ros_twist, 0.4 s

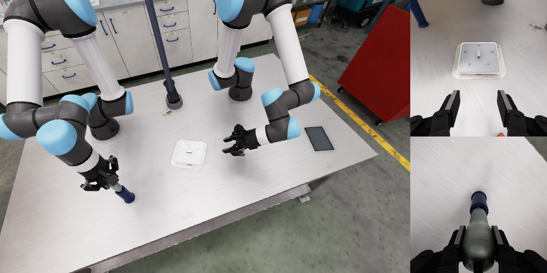R 505 -332 202, 0 0 -100, 64 -77 0, 34. L 469 150 125, -38 -72 -57, -88 48 -1, 50. Camera 871 -69 829, -56 16 -81, 33 94 -4

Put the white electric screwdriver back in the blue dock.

right_twist: {linear: {x: 0.001, y: 0.000, z: -0.029}, angular: {x: 0.00, y: 0.00, z: 0.00}}
right_gripper: {position: 0.020}
left_twist: {linear: {x: 0.000, y: 0.000, z: 0.000}, angular: {x: 0.00, y: 0.00, z: 0.00}}
left_gripper: {position: 0.050}
